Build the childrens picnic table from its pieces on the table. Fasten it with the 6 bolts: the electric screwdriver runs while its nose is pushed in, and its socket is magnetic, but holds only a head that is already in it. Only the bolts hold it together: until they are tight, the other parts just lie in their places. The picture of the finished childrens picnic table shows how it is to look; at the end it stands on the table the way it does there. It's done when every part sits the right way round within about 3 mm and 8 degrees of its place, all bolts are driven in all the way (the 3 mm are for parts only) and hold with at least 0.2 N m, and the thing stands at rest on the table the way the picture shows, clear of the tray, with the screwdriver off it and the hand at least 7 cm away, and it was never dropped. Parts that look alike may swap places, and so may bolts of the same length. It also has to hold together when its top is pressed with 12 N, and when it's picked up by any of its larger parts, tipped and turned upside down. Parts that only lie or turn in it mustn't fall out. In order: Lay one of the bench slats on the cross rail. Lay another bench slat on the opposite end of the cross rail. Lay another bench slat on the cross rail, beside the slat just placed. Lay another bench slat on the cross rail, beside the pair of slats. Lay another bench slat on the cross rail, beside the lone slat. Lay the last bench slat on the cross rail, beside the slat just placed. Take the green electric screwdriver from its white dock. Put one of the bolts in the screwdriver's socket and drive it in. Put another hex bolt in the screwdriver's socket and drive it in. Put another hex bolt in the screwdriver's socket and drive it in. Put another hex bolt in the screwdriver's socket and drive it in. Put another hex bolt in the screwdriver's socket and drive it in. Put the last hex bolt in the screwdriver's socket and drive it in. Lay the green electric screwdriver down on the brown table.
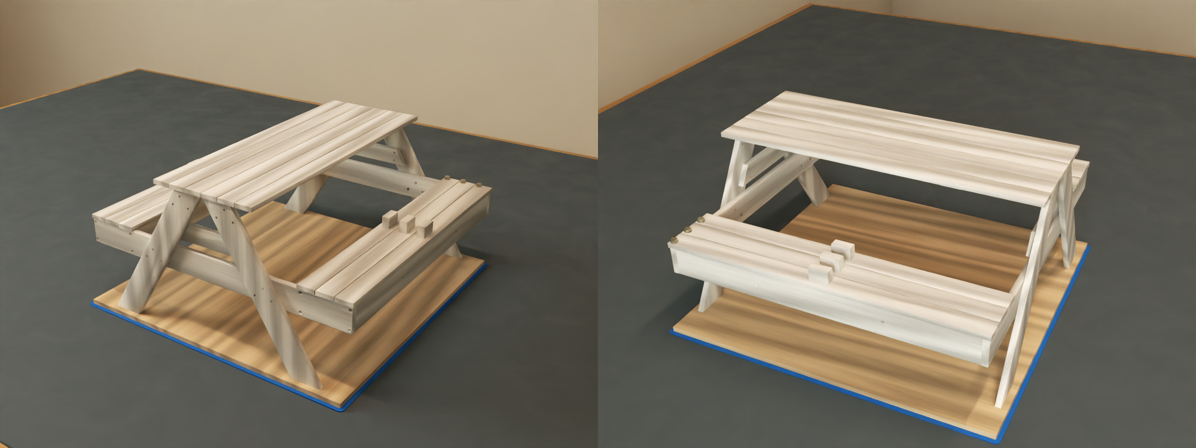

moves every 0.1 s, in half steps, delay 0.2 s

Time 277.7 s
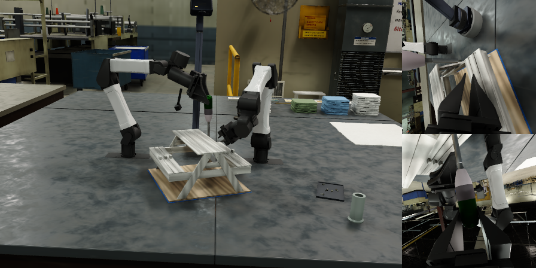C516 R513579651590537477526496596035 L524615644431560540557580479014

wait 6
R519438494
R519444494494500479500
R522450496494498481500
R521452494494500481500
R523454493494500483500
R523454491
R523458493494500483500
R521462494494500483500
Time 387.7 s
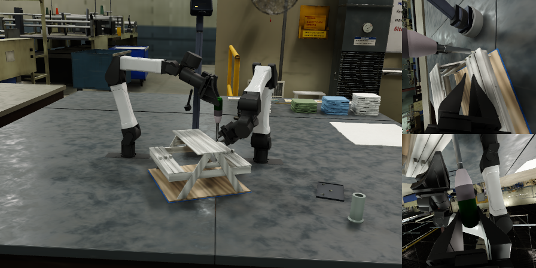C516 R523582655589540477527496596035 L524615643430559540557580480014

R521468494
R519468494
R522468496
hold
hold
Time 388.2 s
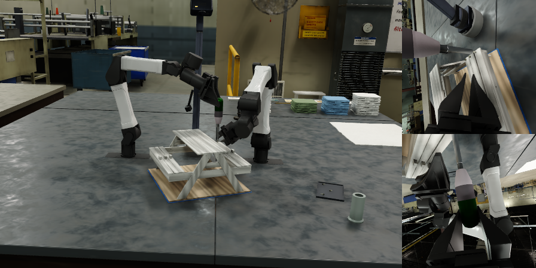C516 R524583655588541477527496596035 L524615643430559540557580480014

R519462494
hold
hold
hold
hold
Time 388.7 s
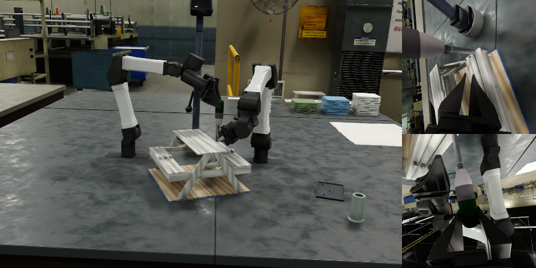C516 R525584655588542477527496596035 L524615643430559540557580480014

hold
hold
hold
hold
hold
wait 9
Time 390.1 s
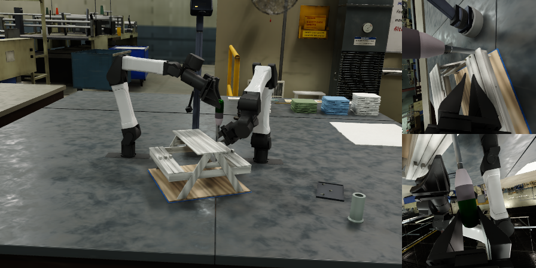C516 R525584655588542477527496596035 L524615643430559540557580480014

R518454496
R511442496496500478500
R505432495493500477500
R504432499
R504432497
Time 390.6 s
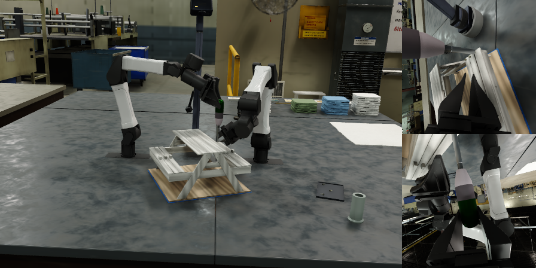C516 R525584654588542477527496596035 L524615643430559540557580480014

R503434495494500479500
hold
hold
hold
hold
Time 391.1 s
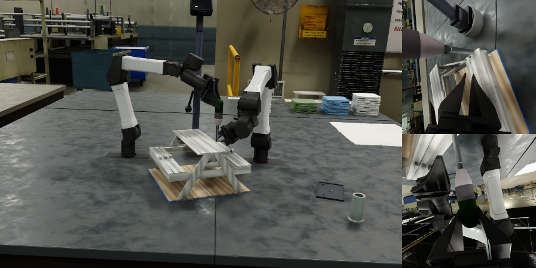C516 R524584654588542477526497596035 L524615643430559540557580480014

hold
hold
hold
hold
hold
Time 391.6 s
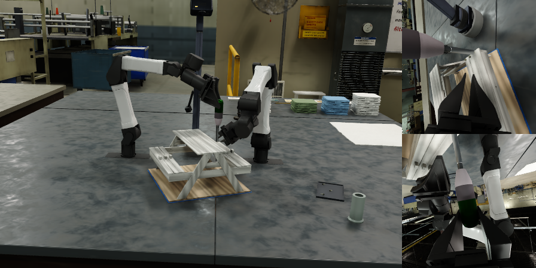C516 R524584654588542477527497596035 L524615643430559540557580480014

hold
hold
hold
hold
hold
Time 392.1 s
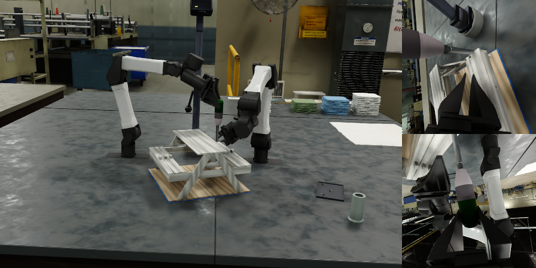C516 R524584654588542477527497596035 L524615643430559540557580480014

hold
hold
hold
hold
hold
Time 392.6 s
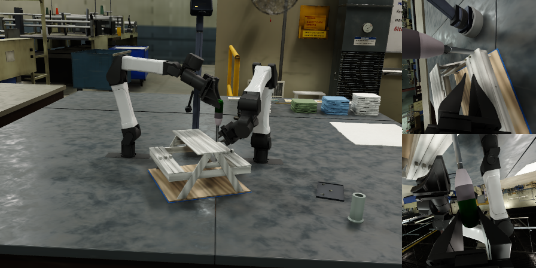C516 R524584654588542477527497596035 L524615643430559540557580480014

R505436497
R512448498494500481500
R516462499497500484500
R519464494495500485500
R521466494
hold
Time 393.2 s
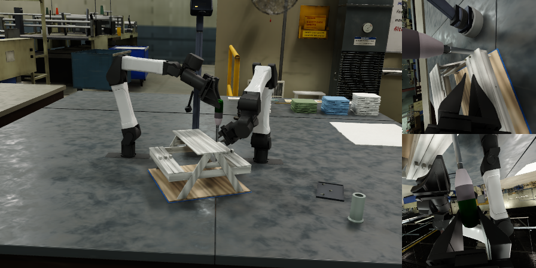C516 R524584655588542477526497596035 L524615643430559540557580480014

R522464496
R522464496
hold
R521466494
hold
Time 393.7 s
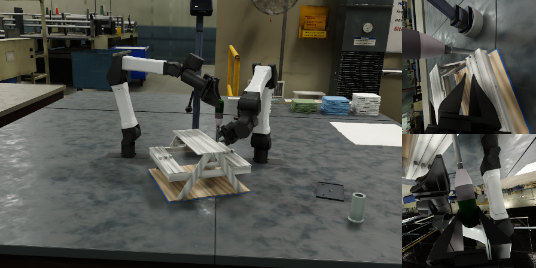C516 R525584655588542477526497596035 L524615643430559540557580480014

hold
hold
hold
hold
hold
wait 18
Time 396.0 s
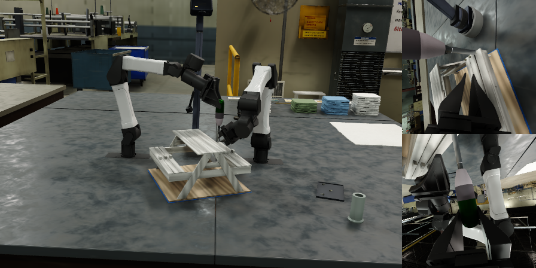C516 R525584654588542477526497596035 L524615643430559540557580480014

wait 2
R513464495495500487500
R507448494494500483500
R503436495494500479500
R502436498
R500438498494500481500
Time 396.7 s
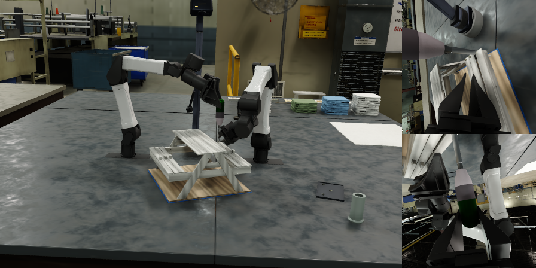C516 R525583654588541477526497596035 L524615643430559540557580480014

R500438498
R500438500
R501438496494500481500
hold
hold
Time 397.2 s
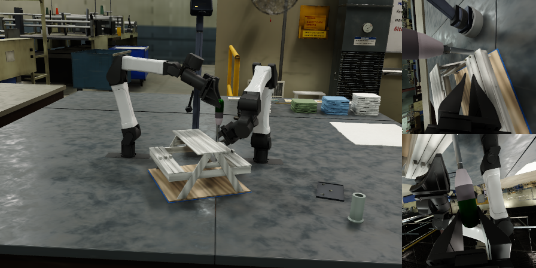C516 R524583654588541477526497596035 L524615643430559540557580480014

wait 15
R510444498494500481500
R516458497494500483500
R519468494497500484500
R522470496
R524470497
R523468493
hold
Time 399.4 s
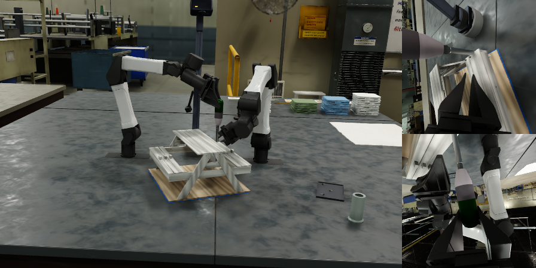C516 R525584655588542477526497597035 L524615643430559540557580480014

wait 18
R520468496
R516472499500500488500
R514476499502500489500
R515476501504500489500
R515476505
hold
hold
R514476497500500490500
R513476495498500490500
R514476497498500490500
hold
hold
hold
hold
hold
hold
hold
hold
hold
hold
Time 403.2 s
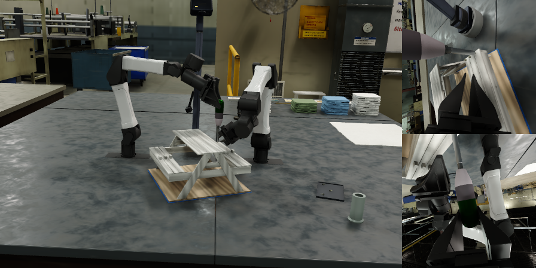C516 R525584654588542477526497596035 L524615643430559540556580480014

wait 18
R512480498
R509490496499500496500
R503506495500500502500
R496530501502500512500
R488554502504500520500
R478576504506500529500
R471594506508502537500
R464604505508502541500
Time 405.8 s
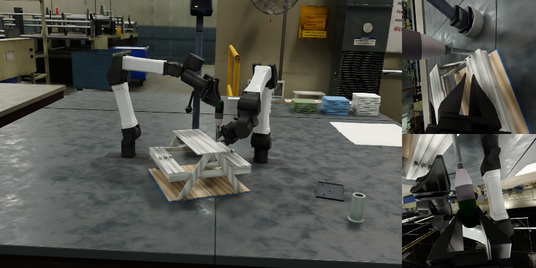C516 R525585655587543477526498597035 L524615643430559540556580480014

R460610504509502545500
R458610506
R459610508
R459610508
hold
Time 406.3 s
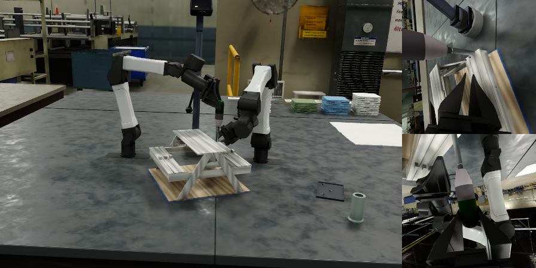C516 R525586655587544477526498596035 L524615643430559540556580480014

hold
hold
hold
hold
hold
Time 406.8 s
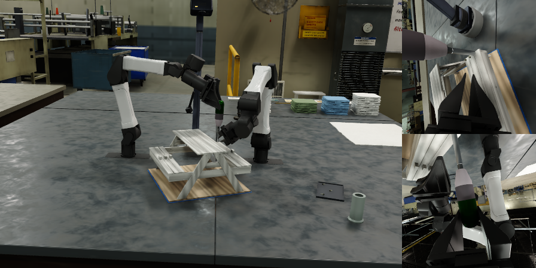C516 R525586654587544477526498596035 L524615643430559540556580480014

hold
R458612506509500545500
hold
hold
hold
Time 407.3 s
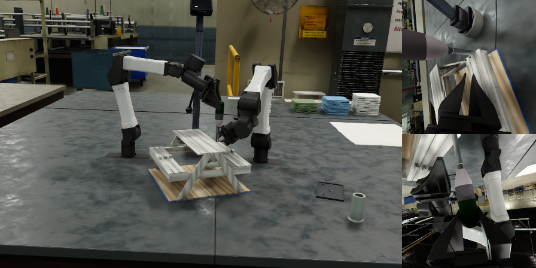C516 R525586654587544477526498596035 L524615643430559540556580480014

hold
hold
hold
hold
hold
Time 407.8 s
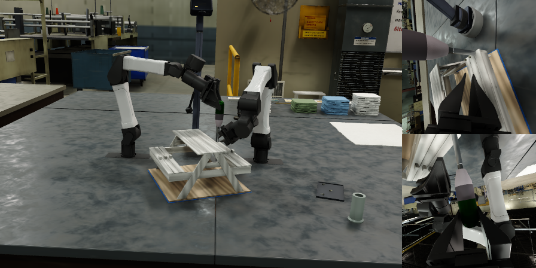C516 R525586654587544477526498596035 L524615643430559540556580480014

R458610506
hold
hold
hold
hold
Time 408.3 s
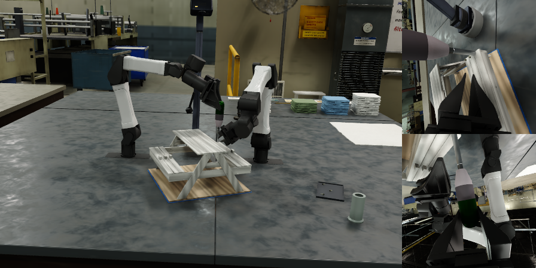C516 R525586654587545477526498596035 L524615643430559540556580480014

hold
R460604506508500541500
R468590504507500535500
R472580504506500531500
R474578503
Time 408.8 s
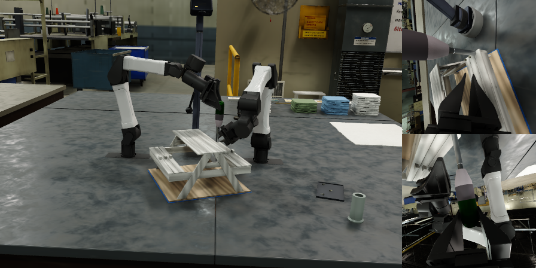C516 R525586654587544477526498596035 L524615643430559540556580480014

hold
hold
hold
hold
R478564502507502525500
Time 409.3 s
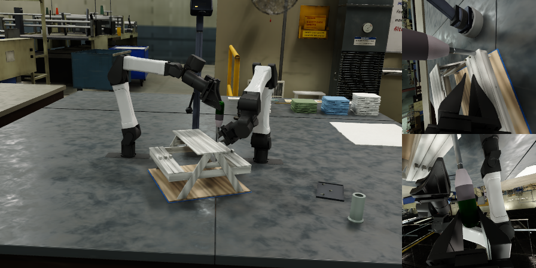C516 R525586654587544478526498597035 L524615643430559540556580480014

R487542498503502516500
R495516497502502508500
R503492495500502498500
R511468494498500488500
R515442493496500478500
R517412492493502467500
R519382492489502457500
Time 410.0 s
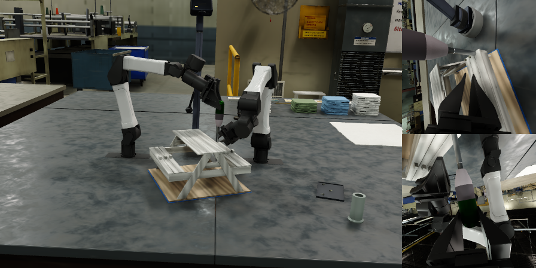C516 R525585654587543478526498597035 L524615643430559540556580480014

R521354492487502448500
R520326490485502438500
R520308490484502432500
R523302493484500430500
R515340495
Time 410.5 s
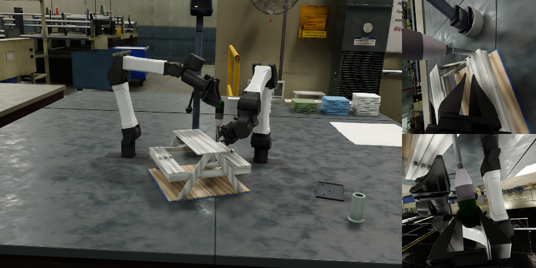C516 R526579654590536477526497596035 L524615643430559540556580480014

R507396494490502463500
R505432495493502477500
hold
hold
R505434493
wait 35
L501496496498498500500
L515492483501490496500
L530492467504478489500
L549498451510462482500
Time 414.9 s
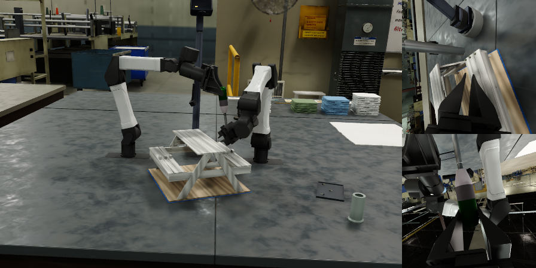C516 R527570653594525476526496597035 L525615643430560539558580481014

L563510448519452474500
L573518446527442470500
L577524447531438471500
L582528453531434473500
L585534458531432473500
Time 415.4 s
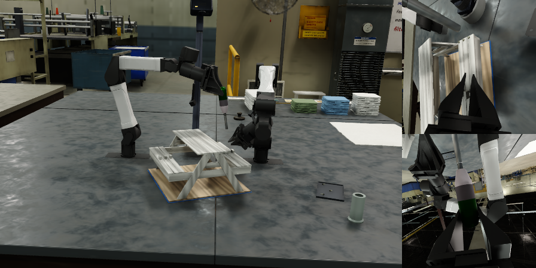C516 R527570653594525476526496597035 L537617631430568522571569514014

L588536463532430475500
L591536467532430479500
L599532463529430482500
L604530460527430480500
L608530457527432480500
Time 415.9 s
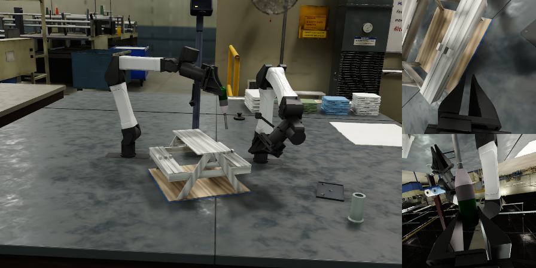C516 R527570653594525476526496597035 L561624620439579499555543571014

L611528453527432480500
L612528446526430478500
L611528445526430478500
L611526443526432478500
L611526443528432478500
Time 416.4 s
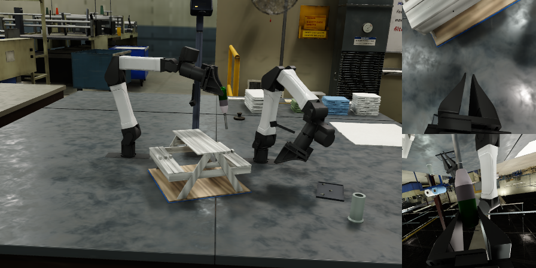C516 R527570653594525476526496597035 L583630610455588488515520597014

L607526445528432478500
L606528448526430478500
L603528454524430477500
L600528459522430477500
L591526467518436480500
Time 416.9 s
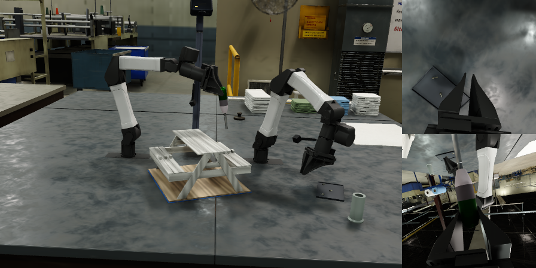C516 R527570653594525476526496597035 L607636598477597490461500592014

L587526474514442481500
L576524480510450482500
L562522485509458484500
L549520490506468489500
L537518492504478491500
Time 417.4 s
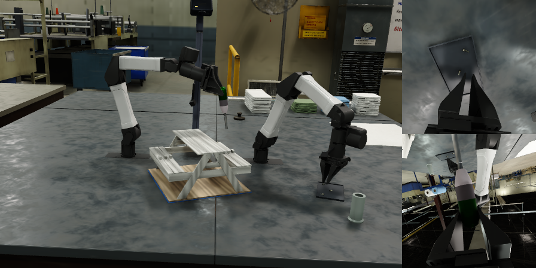C516 R527570653594525476526496597035 L625641592495600497423498563014

hold
L517508494501494496500
L513504495
hold
hold
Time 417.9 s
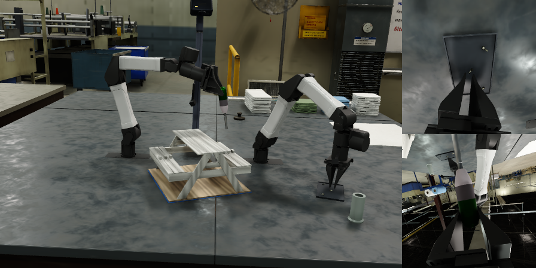C516 R527570653594525476526496597035 L629644591499600499416500554014

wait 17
L512502498499500496500
L510500498500510498500
L508496498500522498500
L508496498502534498500
L504500501502540498500
L501502506502540500500
L500502508502534502500
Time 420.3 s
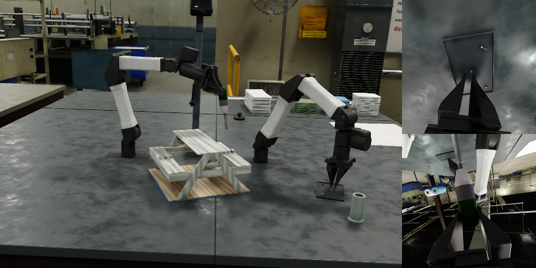C516 R527570653594525476526496597035 L629643590500600498426501567014

L501510506502526502500
L501518504502518502500
L501516504
hold
hold
